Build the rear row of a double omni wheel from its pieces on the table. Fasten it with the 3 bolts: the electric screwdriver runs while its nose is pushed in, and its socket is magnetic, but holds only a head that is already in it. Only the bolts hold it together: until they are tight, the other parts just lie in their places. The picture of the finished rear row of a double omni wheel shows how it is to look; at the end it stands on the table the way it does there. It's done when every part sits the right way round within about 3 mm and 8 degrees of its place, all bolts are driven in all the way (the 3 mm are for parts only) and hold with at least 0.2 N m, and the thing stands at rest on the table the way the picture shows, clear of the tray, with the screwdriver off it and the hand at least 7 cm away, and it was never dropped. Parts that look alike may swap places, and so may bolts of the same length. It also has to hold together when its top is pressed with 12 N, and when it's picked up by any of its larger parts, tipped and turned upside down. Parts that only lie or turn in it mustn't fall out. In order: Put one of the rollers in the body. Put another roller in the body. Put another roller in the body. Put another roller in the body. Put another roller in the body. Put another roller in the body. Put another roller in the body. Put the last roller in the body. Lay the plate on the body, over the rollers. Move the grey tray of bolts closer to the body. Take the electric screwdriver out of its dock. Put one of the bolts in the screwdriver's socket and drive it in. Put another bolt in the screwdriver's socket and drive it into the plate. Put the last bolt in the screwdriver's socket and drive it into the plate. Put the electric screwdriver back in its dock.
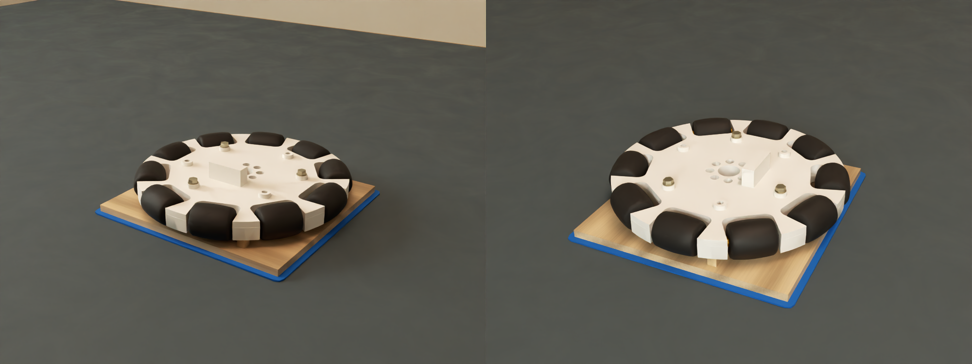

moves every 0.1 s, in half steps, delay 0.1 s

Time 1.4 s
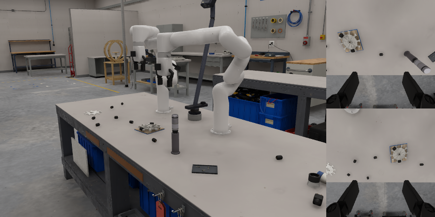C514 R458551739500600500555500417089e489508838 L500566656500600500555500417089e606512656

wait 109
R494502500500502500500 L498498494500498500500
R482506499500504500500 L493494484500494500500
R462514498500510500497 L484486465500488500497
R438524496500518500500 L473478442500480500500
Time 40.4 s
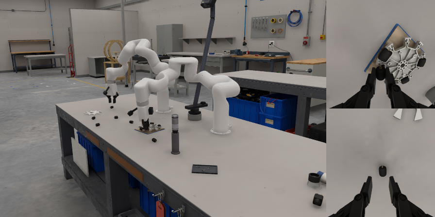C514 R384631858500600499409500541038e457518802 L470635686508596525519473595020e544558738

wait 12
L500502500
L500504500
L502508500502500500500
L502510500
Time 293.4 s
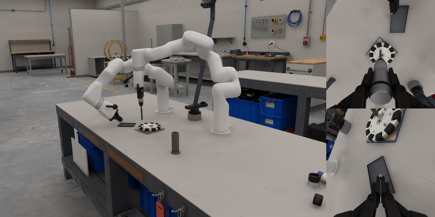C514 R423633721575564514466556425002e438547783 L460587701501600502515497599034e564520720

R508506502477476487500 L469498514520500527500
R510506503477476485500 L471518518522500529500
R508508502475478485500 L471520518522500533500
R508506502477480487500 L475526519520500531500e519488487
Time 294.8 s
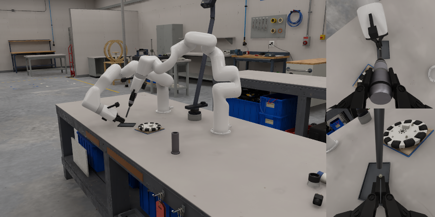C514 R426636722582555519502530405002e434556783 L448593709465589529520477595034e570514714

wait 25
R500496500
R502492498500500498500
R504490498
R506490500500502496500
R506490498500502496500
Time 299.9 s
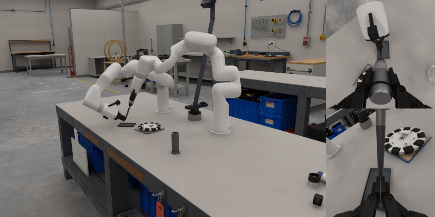C514 R429632721583552518501531405002e435554784 L448592709465589529520477595034e570514713

R498492496498490530500
R498492498498488532500
R498492500498498528500
R498494502493516520500
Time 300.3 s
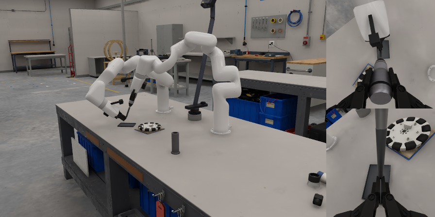C514 R429631721571567523502531405002e440544784 L448592709465589529520477595034e569514713

R500496504487530513500
R500498506485536511500
R500498508487536511500
R500496506487536511500
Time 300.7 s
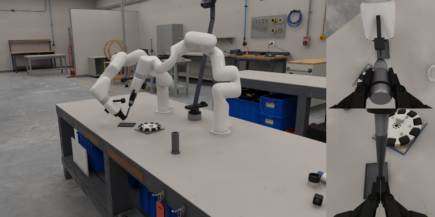C514 R429630722565576506482523405002e445532793 L448593709465589529520477595034e569514713

R502498506488530507500
R500500504494516504500
R500500502
R500498500500500500500
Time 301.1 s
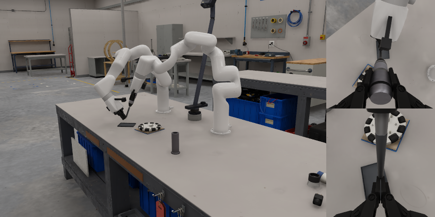C514 R429630723559579488462515409002e450524799 L448593709465589529520477595034e569514713

hold
hold
R500500500
hold
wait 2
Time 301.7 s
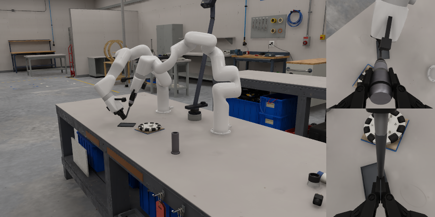C514 R429630723559580488462515409002e450524799 L448593709465589529520477595034e569514713

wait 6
R500498500500498500500
R500498498502492498500
R500498496504490496500
R502500496504488494500
R502500496504488496500
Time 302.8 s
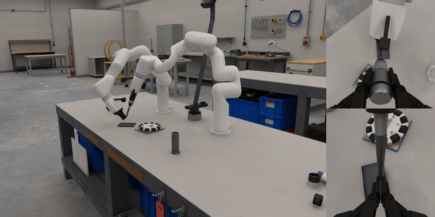C514 R428630722561579493467517407002e449525798 L448592709465589529520477595034e570514713

R500498498504488496500
R500498498504492496500
hold
hold
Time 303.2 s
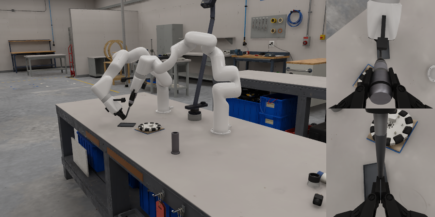C514 R428630722563577500474521406002e446528795 L448592709465589529520477595034e570514713

hold
R500498500
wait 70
R500500500500500500514
R500500500500500500506
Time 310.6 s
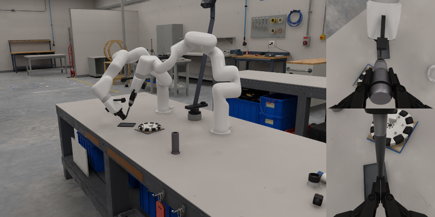C514 R429630722563577500474521406002e446529795 L448592709465589529520477595034e570514713

hold
hold
R498500502500500500504
R492496502
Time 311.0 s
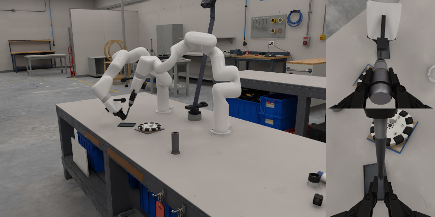C514 R429630722563577500474521406012e446529795 L448593709465589529520477595034e570514714

R482488501500502504507 L500496500
R468472502505508512500 L506488498
R462454502511516521503 L512478495
R465450510513520525500 L528472494496500496500
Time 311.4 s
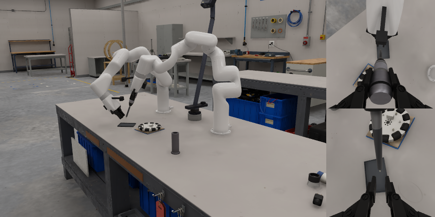C514 R424625722558581499469521407021e448527796 L448591708464589529520477595034e570514713

R470458526515522527503 L546468501495500490500
R475472545512522529500 L570472510489500483500
R481482557510522529503 L591480515483500477500
R486494571510524529500 L595488521481500475500
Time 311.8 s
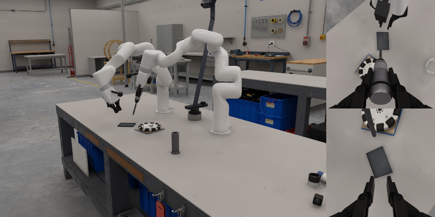C514 R418617729541591499450522416029e458518799 L461586709472593523518482597034e579513715

R490498578508526529503 L585494515481500475500
R494498576506524528500 L564508510482500473500
R489500580506524530503 L542522506482500471500
R489498580506526530500 L522530503481500475500
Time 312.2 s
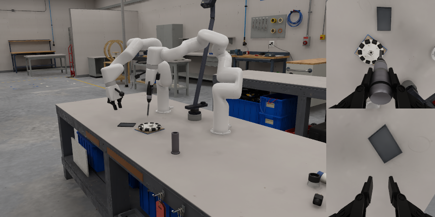C514 R415617746521598499431514429036e473509807 L476586712490599509515492598034e588517723

R490498576504526528500 L508528498485500481500
R491498560501518522500 L502516500493500490500
R494500540501512514500
R497500522502506508500
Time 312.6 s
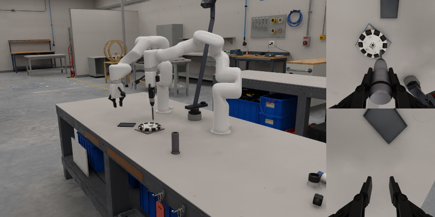C514 R414617760503600499419502441038e488506812 L478591712502600501515499599034e583519724

R500500508502502504505
hold
R500500498500500500500
hold
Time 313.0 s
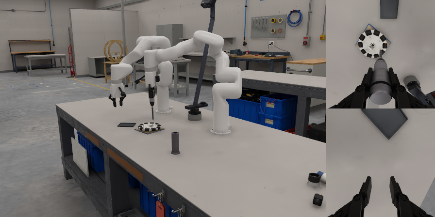C514 R413617762500600500418500443044e491505813 L478591712502600501515499599034e583519724

R500500500500500500497
hold
hold
hold
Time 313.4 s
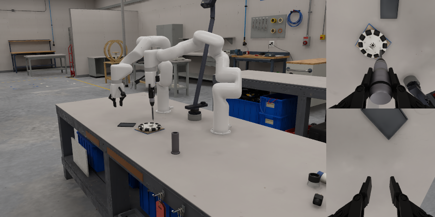C514 R413617762500600500418500443040e491505813 L478591712502600501515499599034e583519724

hold
hold
hold
hold
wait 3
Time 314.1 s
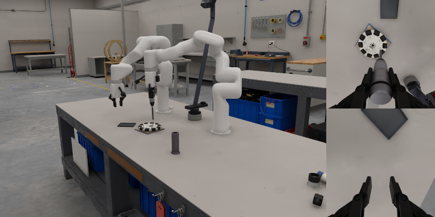C514 R413617762500600500418500443040e491505813 L478591712502600501515499599034e583519724

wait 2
L498500500
L498504500
L496508498
L498510498
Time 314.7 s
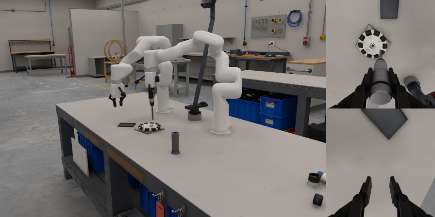C514 R413617762500600500418500443040e491505813 L478592712502600501515499599034e582519724

L498510498
L498510500
L500508498
L500506500
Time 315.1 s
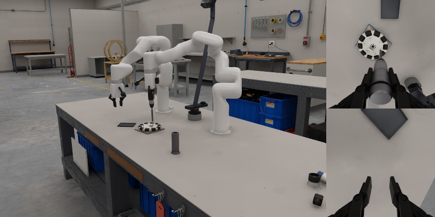C514 R413617762500600500418500443040e491505813 L478594711502600501515499599034e581519724

L500504500
L500504500
L500506498
L500508500
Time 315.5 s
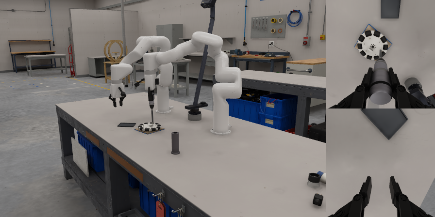C514 R413617762500600500418500443040e491505813 L478596711502600501515499599034e581519725

L500510500498500500500
L500508500
L500498500
hold
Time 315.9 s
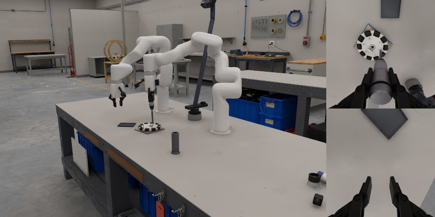C514 R413617762500600500418500443040e491505813 L478597711502600501515499599034e581519725

hold
hold
hold
hold
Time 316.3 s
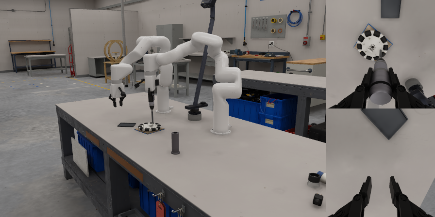C514 R413617762500600500418500443040e491505813 L478597712502600501515499599034e581519725

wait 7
L500500498
L500506498
L500510498
L500512500
L502512500
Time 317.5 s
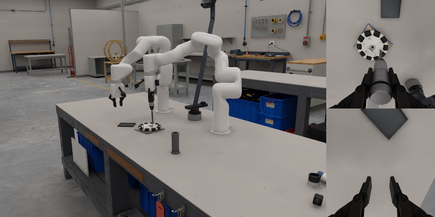C514 R413617762500600500418500443040e491505813 L478597711503600501515499599034e581519725

hold
L502510500
hold
L502512500
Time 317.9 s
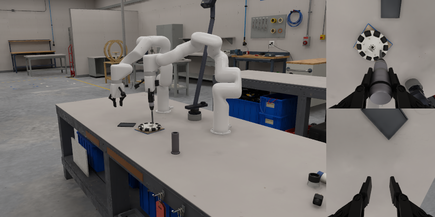C514 R413617762500600500418500443040e491505813 L477598711503600501515499599034e580519725

hold
hold
hold
L502512500
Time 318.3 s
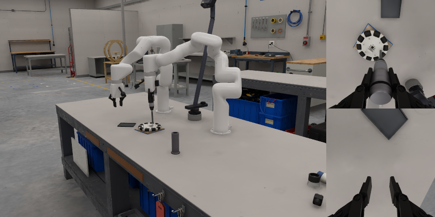C514 R413617762500600500418500443040e491505813 L477598711503600501515499599034e580519725

hold
hold
hold
hold
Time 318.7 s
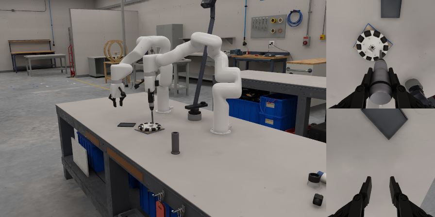C514 R413617762500600500418500443040e491505813 L477598711503600501515499599034e580519725

L502512498
hold
hold
hold
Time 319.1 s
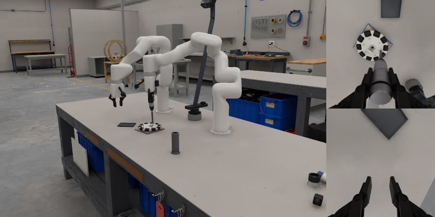C514 R413617762500600500418500443040e491505813 L477598711503600501515498599034e580519725

L502512500
hold
hold
hold
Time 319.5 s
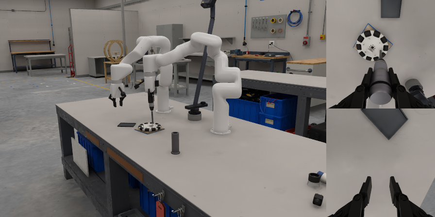C514 R413617762500600500418500443040e491505813 L477598711503600501515499599034e580519725

hold
hold
L502512500
hold
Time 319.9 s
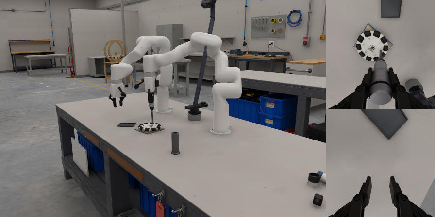C514 R413617762500600500418500443040e491505813 L477599711503600501515499599034e580519725

hold
hold
hold
L502512498
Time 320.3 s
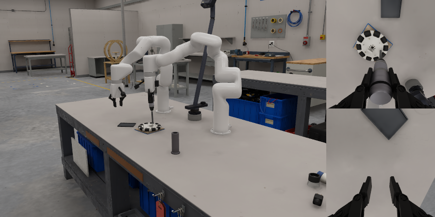C514 R413617762500600500418500443040e491505813 L477599711503600501515499599034e580519725

hold
hold
hold
L504512500
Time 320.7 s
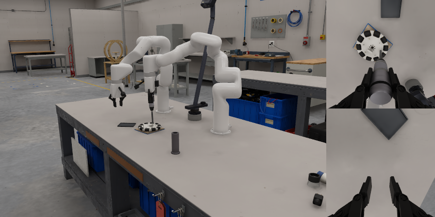C514 R413617762500600500418500443040e491505813 L477599711503600501515498599034e580519725

hold
L502512500
hold
hold
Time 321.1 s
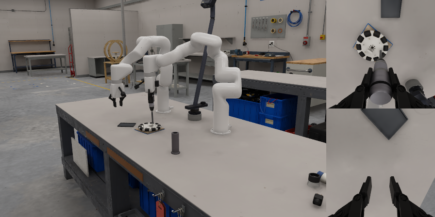C514 R413617762500600500418500443040e491505813 L477599711503600501515499599034e580519725

hold
hold
L502512498
hold
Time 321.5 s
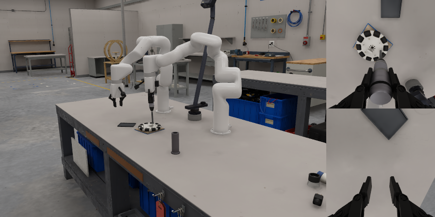C514 R413617762500600500418500443040e491505813 L477599711503600501515499599034e580519725

hold
hold
L502512500
hold
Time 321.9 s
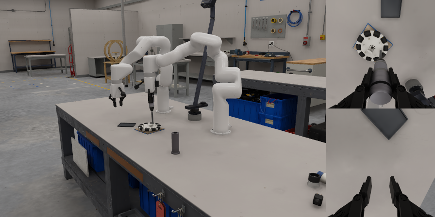C514 R413617762500600500418500443040e491505813 L477599711503600501515498599034e580519725

hold
hold
hold
hold
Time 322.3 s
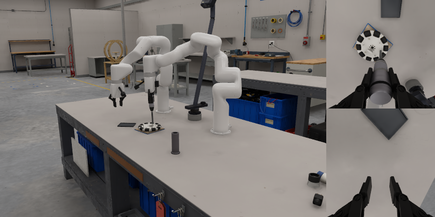C514 R413617762500600500418500443040e491505813 L477599711503600501515499599034e580519725

hold
hold
Le495434382
L504512498
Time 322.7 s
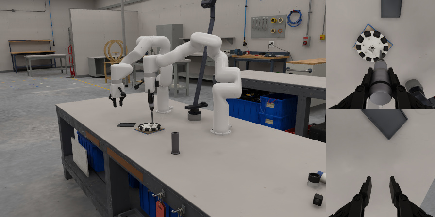C514 R413617762500600500418500443040e491505813 L477599711502600500515500599033e580519725

hold
L506514504
L504512500
hold
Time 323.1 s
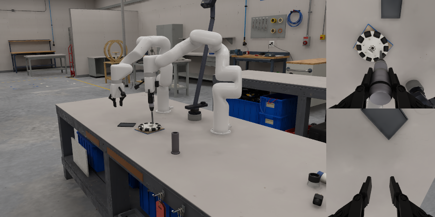C514 R413617762500600500418500443040e491505813 L477599711502600500515499599033e579511710

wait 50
L504510500
L504500502
L504486504
L502458504
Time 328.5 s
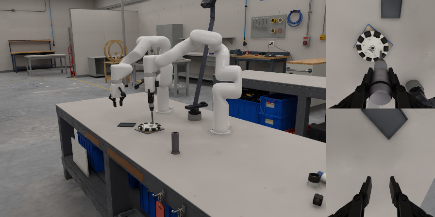C514 R413617762500600500418500443040e491505813 L477599711502600500515499599033e580511710

L496428500
L475420475
L463438450
L450460429
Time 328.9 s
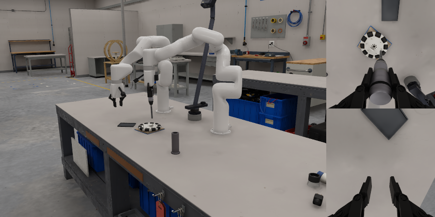C514 R413617762500600500418500443040e491505813 L475587710502600500515500599033e580510709

L444474421
L453484411
L463486410e458510496
L478484399
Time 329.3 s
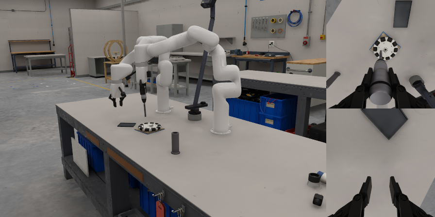C514 R413617762500600500418500443040e491505813 L465581694503600500515499599033e569510703

L492482397
L502482390
L510486394e485500477
L516486395
